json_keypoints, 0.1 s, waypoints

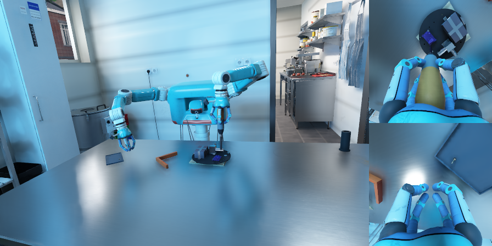R 585 -284 58, 0 21 -98, -85 -51 -11, 16, tips 0 -14 123, 14 0 123, 0 15 124, -14 0 123. L 548 258 207, 5 -4 -100, 0 -100 4, 26, tips 0 22 122, 19 0 122, 0 -18 122, -18 0 122. Base. Camera 1597 447 483, -91 -33 -24, -32 94 -9
{"right": {"points": [585.4, -310.1, 174.7, 600.8, -275.3, 59.5, 570.1, -293.4, 55.5], "thumb": [0.0, -14.3, 123.0], "index": [14.5, 0.0, 123.3], "middle": [0.0, 14.9, 123.5], "ring": [-14.4, 0.0, 123.0]}, "left": {"points": [541.7, 263.2, 326.8, 548.3, 234.6, 208.1, 548.3, 281.1, 206.1], "thumb": [0.0, 21.9, 121.7], "index": [19.4, 0.0, 121.7], "middle": [0.0, -18.0, 121.8], "ring": [-18.4, 0.0, 122.2]}, "base": [0.0, 0.0, 0.000]}

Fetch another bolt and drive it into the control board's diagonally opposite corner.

{"right": {"points": [604.0, -323.9, 175.1, 615.0, -295.8, 57.6, 582.5, -309.1, 56.6], "thumb": [0.0, -15.1, 123.6], "index": [13.9, 0.0, 122.9], "middle": [0.0, 15.0, 123.5], "ring": [-15.1, 0.0, 123.2]}, "left": {"points": [542.2, 263.1, 318.1, 549.6, 241.3, 199.2, 550.0, 273.0, 197.7], "thumb": [0.0, -5.1, 104.7], "index": [-21.6, -7.0, 84.8], "middle": [0.0, 23.0, 85.7], "ring": [21.3, -8.0, 88.2]}, "base": [-0.6, 0.0, 0.000]}
